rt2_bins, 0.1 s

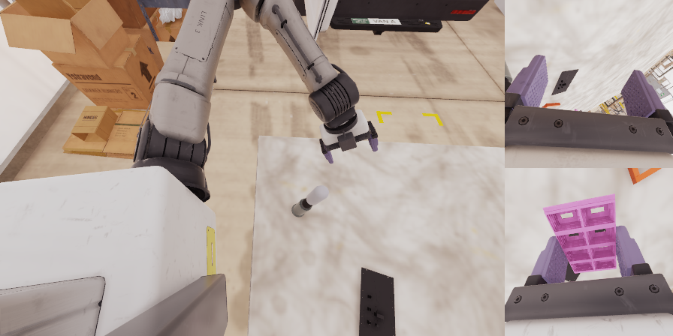R 474 -214 948, -1 -44 -90, -96 -25 13, 60. L 459 263 980, 53 -30 -79, 82 -6 57, 94. Base. Camera 167 60 1374, 5 42 -91, 99 -12 0

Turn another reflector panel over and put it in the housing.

0 130 135 129 118 128 152 106 127 124 132 128 113 108 0 128 128 128
